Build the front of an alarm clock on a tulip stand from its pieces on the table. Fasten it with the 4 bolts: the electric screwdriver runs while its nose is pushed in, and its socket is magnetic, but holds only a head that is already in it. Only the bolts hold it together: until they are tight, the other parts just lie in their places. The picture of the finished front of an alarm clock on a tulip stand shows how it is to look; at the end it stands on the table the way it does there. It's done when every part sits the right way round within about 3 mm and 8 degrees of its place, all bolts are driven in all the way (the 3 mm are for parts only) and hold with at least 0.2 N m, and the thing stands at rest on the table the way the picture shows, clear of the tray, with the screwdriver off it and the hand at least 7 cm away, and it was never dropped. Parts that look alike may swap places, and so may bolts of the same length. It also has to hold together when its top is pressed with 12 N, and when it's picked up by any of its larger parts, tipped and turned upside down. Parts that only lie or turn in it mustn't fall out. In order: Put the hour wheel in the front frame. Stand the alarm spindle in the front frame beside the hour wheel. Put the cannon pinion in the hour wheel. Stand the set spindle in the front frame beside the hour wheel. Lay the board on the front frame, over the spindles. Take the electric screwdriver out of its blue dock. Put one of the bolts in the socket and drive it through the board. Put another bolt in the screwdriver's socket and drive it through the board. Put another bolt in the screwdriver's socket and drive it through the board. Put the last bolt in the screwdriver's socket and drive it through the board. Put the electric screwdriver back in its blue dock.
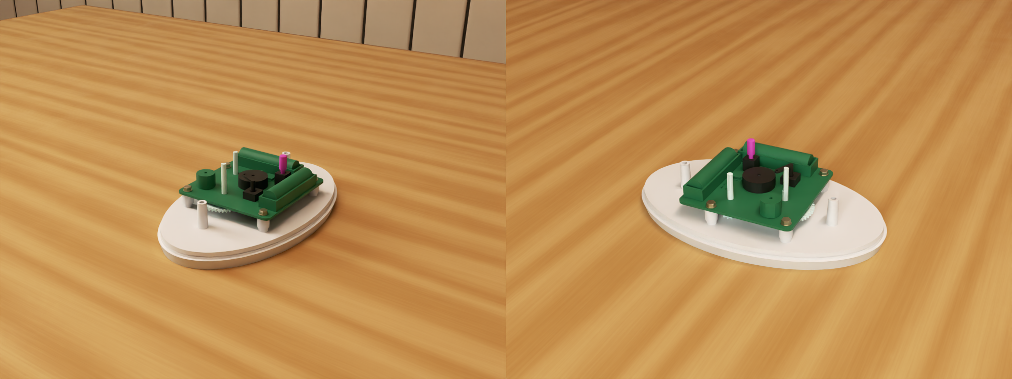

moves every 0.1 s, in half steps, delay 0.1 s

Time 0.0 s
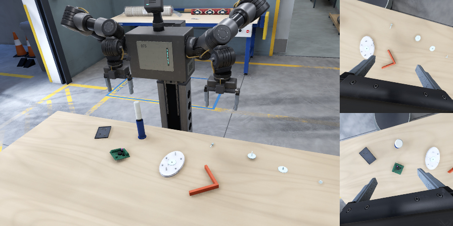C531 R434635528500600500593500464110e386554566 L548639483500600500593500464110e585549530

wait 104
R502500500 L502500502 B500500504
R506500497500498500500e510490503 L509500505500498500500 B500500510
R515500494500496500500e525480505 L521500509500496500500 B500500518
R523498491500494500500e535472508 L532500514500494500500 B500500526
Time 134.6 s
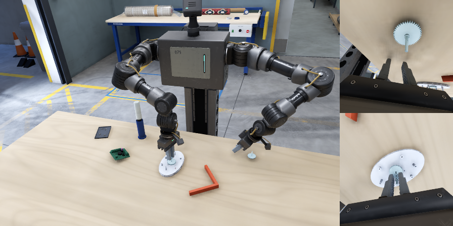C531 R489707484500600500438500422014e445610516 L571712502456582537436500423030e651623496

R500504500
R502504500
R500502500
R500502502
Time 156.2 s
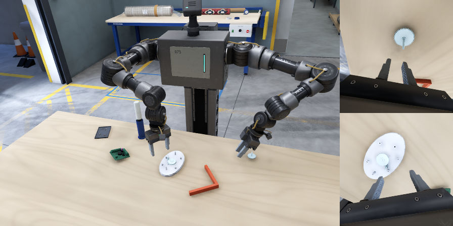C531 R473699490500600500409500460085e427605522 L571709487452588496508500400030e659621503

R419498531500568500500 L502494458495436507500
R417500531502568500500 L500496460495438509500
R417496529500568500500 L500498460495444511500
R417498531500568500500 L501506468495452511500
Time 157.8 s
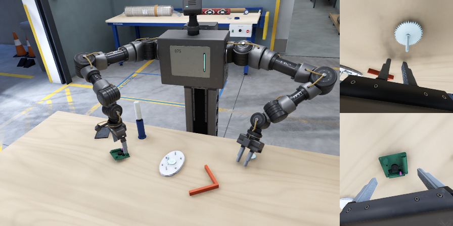C531 R425703508501600500443500582110e391606550 L571712475456582463564500423030e659627505

hold
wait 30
L500500500500500500490
L507496507506500495500
L518490516513500487500
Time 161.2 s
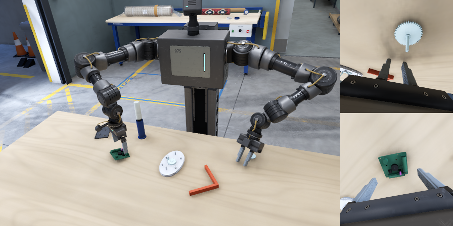C531 R425703508500600500443500582110e391606550 L572712475457583464564500423020e659626505

L529484525518500478500e483468474
L536484533523500471500
L542486534527500467500
L546490533531500465500
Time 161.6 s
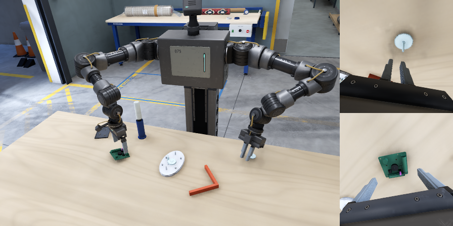C531 R425703508500600500443500582110e391606550 L578709481472594478564501423020e655620499

L543496532529500465500
L537502528527500467500
L528506521521500472500
L518506514516498480500
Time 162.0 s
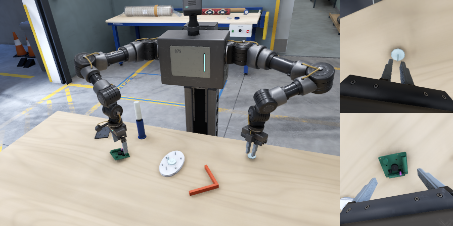C531 R425703508500600500443500582110e391606550 L586709487494600495564501423020e646616491

R500500500 L511506509509498487500
R500500500 L507504505505500493480
hold
hold
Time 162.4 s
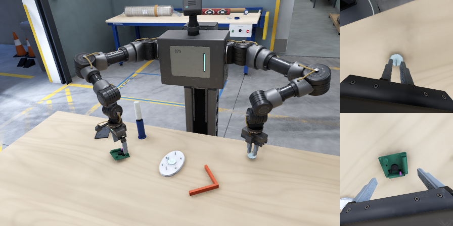C531 R425703508500600500443500582110e391606550 L587710488499600500564500423011e643616488

hold
hold
hold
hold
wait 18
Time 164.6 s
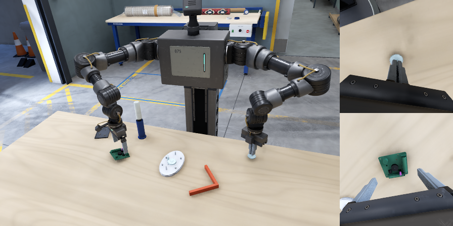C531 R425703508501600500443500582110e391606550 L587710488499600500564500423002e643616488

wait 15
L500492500
L500476500500502500500
L490464501500510500500e489468491
L476460498500522498500e472456479
L455466497500540498500
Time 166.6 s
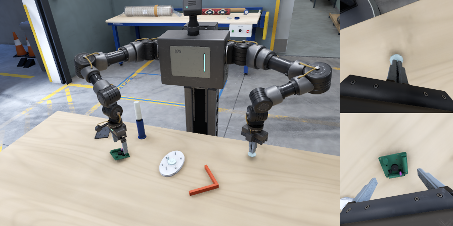C531 R425703508500600500443500582110e391606550 L586705488499600500560500420002e641611486

L433478495500562500500e429474459
L419492494500578500500
L409492491500588500500
L405492492500590500500
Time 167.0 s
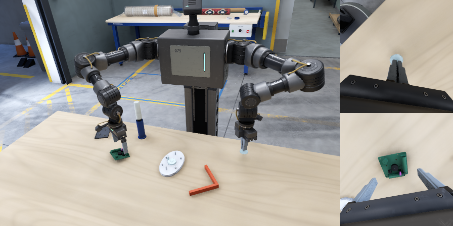C531 R425703508500600500443500582110e391606550 L572700487500600500518500402002e624607478

L403496494500594500500e396492467
L405496492500592500500
L405496492500592500500
L403494492500592500500
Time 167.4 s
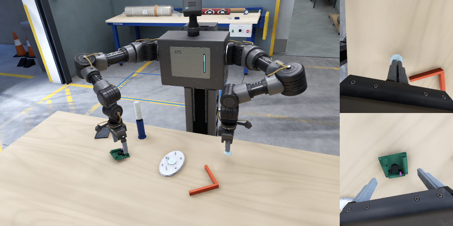C531 R425703508500600500443500582110e391607550 L552699485501600500454500411002e603606472

L405496492500592500500e403490492
Re504496496 L402494490500594502500
L404492490500594502500
L402492490500594502500
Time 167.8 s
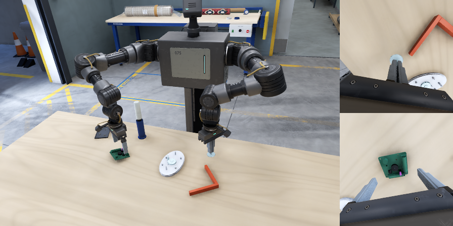C531 R425703507500600500443500582110e391606550 L532698483501600500409501459002e583603471

L405500492500592500500
L403496492498594500500
L403496492498594500500
L405496494500592502500
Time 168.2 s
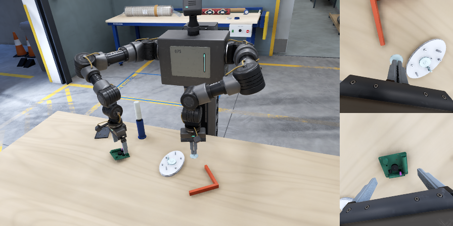C531 R425703508501600500443500582110e391606550 L512698482501600500403501525002e563602474

L405498492500590502500
L413502491500584500500
L423506494500576500500
L441512496498558502500
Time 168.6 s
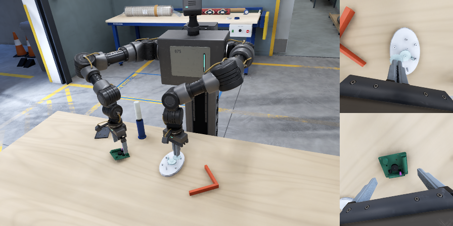C531 R425703508500600500443500582110e391606550 L493698480502600500436501576002e545600481

L463520496498536502500
L486522497500516502500
L496516498500506500500
L500508500
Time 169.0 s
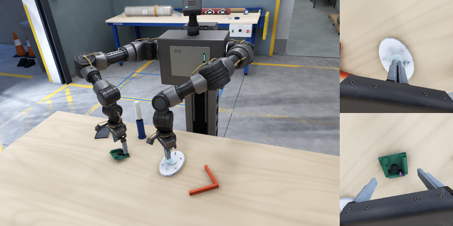C531 R425703508501600500443500582110e391606550 L486702480501600500455500589002e540603484

hold
hold
hold
hold
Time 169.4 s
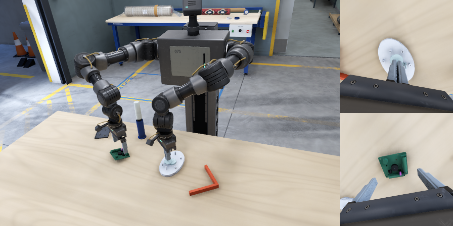C531 R425703508501600500443500582110e391606550 L486702480501600500455501589002e540603484

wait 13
L500502500
L498506500
L498510502
L498508502
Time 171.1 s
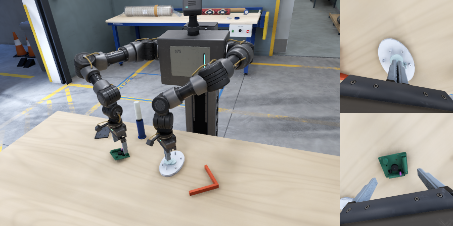C531 R425703508501600500443500582110e391606550 L486703480501600500455501589002e539604484

L500506500
L498504498500502502500
L500504500
L504502500
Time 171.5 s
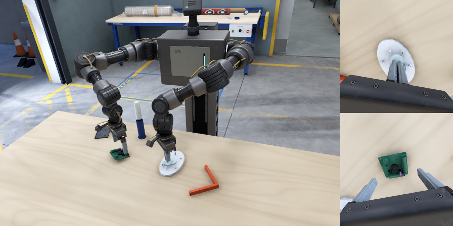C531 R425703508501600500443500582110e391606550 L486704479500600500456501590002e539604484

L504502502
L500502504
L498502502
L500502500
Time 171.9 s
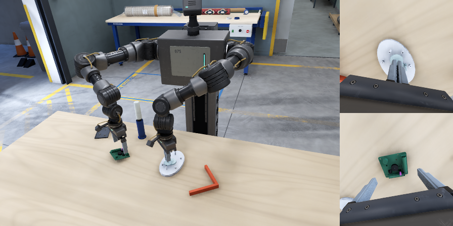C531 R425703508501600500443500582110e391606550 L486704480500600500456501590002e539605484

hold
L502502502
hold
L500500502
